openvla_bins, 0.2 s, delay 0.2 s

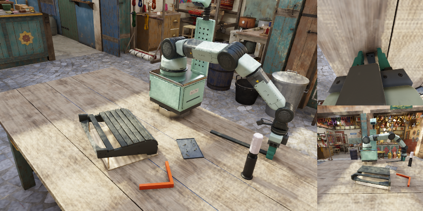R 526 226 1130, -5 88 46, -59 35 -73, 42. Camera 713, 5 -88 -47

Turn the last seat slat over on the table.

128 128 128 128 128 128 94
